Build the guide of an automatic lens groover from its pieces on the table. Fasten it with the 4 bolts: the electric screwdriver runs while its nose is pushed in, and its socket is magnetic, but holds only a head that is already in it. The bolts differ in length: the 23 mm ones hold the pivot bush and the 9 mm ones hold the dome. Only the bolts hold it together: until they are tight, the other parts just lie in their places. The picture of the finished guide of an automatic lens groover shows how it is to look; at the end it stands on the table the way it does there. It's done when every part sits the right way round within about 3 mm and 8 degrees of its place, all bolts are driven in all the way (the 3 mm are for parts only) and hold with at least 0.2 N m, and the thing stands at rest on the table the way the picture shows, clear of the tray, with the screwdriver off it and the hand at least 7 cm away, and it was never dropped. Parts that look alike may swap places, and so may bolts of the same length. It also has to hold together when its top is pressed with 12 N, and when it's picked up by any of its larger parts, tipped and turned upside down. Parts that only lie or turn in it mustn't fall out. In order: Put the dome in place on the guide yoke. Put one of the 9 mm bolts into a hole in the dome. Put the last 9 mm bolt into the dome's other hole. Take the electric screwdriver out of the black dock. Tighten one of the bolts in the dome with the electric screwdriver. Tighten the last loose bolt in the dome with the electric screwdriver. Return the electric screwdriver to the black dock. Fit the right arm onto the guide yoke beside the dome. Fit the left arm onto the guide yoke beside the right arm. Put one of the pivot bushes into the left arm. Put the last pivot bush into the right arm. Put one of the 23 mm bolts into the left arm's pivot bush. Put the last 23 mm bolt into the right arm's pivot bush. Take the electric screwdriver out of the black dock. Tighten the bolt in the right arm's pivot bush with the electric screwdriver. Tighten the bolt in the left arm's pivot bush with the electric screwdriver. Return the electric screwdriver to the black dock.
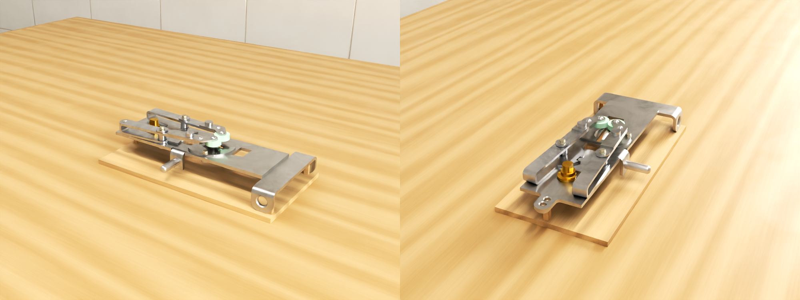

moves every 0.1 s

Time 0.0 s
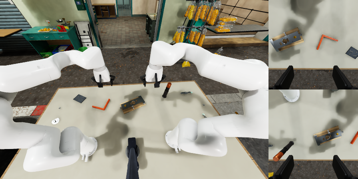C549 R535616362500600500400500492089e609563285 L447628372500600500400500492089e396561279

hold
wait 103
R501499500500502500500 L497500499500498500500
R502499501500504500500 L492499497500496500500
R504498502500509500500 L484498494500491500500
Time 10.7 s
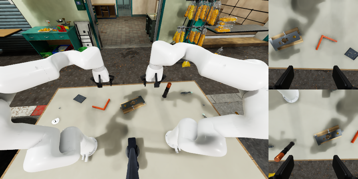C549 R535616362500600500400500495089e609563285 L446627372500600500401500490089e395562278

R507498502500513500500 L477497490500487500496
R510497503500518500500 L469497487500482500500
R513496504500522500500 L463496484500478500493
R514496504500526500500 L456497481500474500500
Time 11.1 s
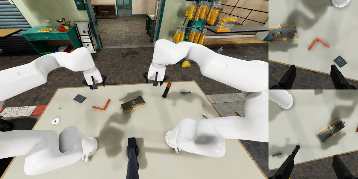C549 R540615363500600500403500524089e608563283 L431626365500600501408500461082e388565270

R516496504500528500500 L453498481500472500497
R516498504500528500500 L451500480499471500500
R516498505500528500500 L452502479499472500496
R515499505500529500500 L450505479499471501500e496514468
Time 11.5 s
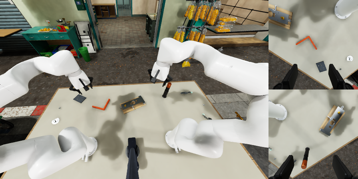C549 R547614365500600500421500561089e607563279 L411626357501600500432501427074e384570256

R516499506500529500500 L451508481499472501497
R516500506500529500500 L450509481500471500500
R516501506500528500500 L451510480500472500497
R516502505500529500500 L451511478500471501500
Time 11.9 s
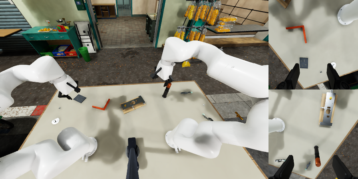C549 R553614368500600500453500588089e605563276 L391630349501600501467501406067e385575243

R516502505500528500500 L455513478499472501497
R517502505500529500500 L454516478500471500500
R517503506500529500500 L454518480500471500500
R516504505500528499500 L456519482500472501500
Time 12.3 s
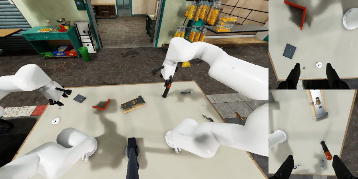C549 R560615370500600500493500600089e603563273 L372637340500600500508500400064e392577236

R515504505500528499500 L456521483499472501497e513497497
R515504505500529500500 L456525482500470500507
R516504505500529500500 L458528482500470500500
R516506504500528500500 L462530484500472501500
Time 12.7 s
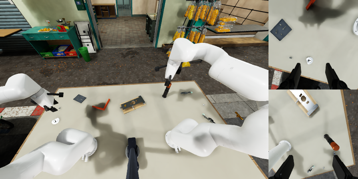C549 R567616372500600500534500594089e600563271 L354647333501600499548499412061e397575236

R515507504500529500500 L463534484500471501500
R515508504500529500500 L467536486501473501500
R514508504500529500500e496500498 L470537487501474501500
R514510504500529500500 L476533490500477501500
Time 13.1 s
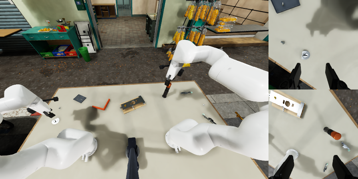C549 R573620373500600500569500572089e597563270 L341662327500600500578499437061e400570242

R514510504500529500500 L481529493500481501500
R512511504500528500500 L488522497501486501500e496494516
R511512504500528500500 L493515499501491501500
R510513503500527499500 L496508500
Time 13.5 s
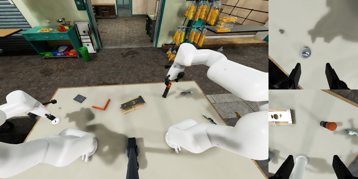C549 R578625375500600499593501538089e595562270 L336670325500600500588500453061e398566250

R509512503501526499500 L499504501500499501500
R507510503501523500500
R505510502500519500500
R504507502500513500500
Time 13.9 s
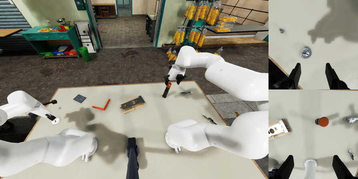C549 R580629376500600500600500508089e592562270 L336671325499600500588500453061e398566251

R502505501500509500500
R502502501
R500501500500502500500
hold
